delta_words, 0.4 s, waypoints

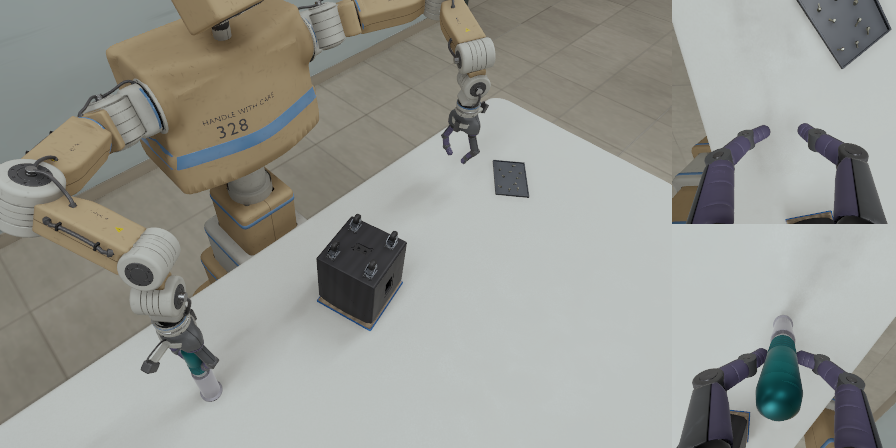R -289 884 414, 0 100 1, -89 0 45, 29, tips 0 -26 143, 0 20 142. L 324 916 1035, 0 100 0, 68 0 -74, 31, tips 0 24 146, 0 -24 146. Base. Camera 1038, -1 76 65, 100 2 0

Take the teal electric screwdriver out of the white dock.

R left 1 down 17 tipaway 0 open 26t500489503i500515505 L near 1 tipaway 0t500500500i500500500 B500500500
